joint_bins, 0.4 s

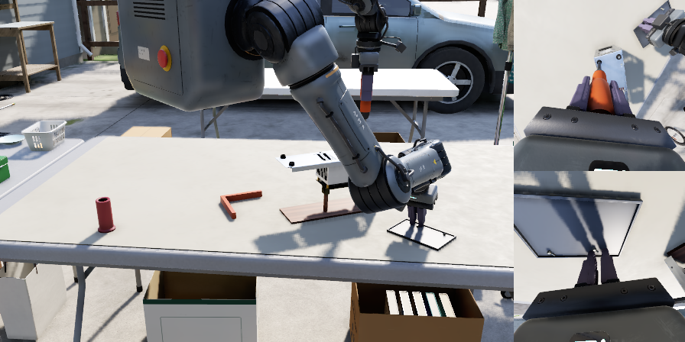R joints 21 21 -26 77 -47 -55 51, 559 -182 19, 35 13 -93, -35 94 0, 12. L joints 116 0 -130 74 -59 36 -61, 569 36 326, 0 0 -100, -70 -71 0, 35. Torso joints 484. Base. Camera -522 -924 642, 55 75 -36, 80 -60 -2

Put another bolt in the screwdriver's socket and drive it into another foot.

128 128 128 127 129 129 127 0 131 129 129 129 126 130 127 67 128 128 128 128
